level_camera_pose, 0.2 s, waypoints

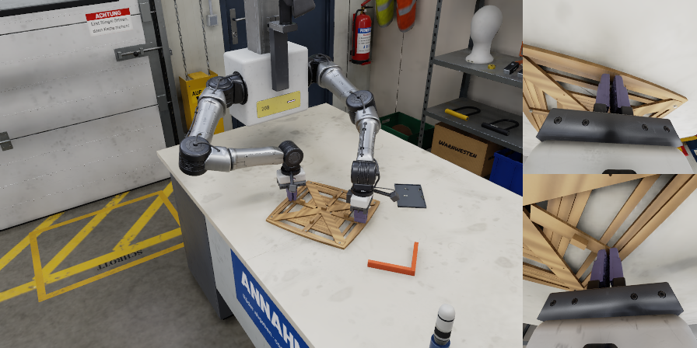R 56 869 1314, 0 100 0, -98 0 -18, 5. L 276 870 1161, 0 100 0, -42 0 -91, 6. Base. Camera 896, -3 51 86, 100 6 0
R514717578500600500402500482005 L569717540500600500458500409006 B500500500

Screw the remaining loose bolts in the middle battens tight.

R514718579500600500426500568006 L569718540500600500402500479006
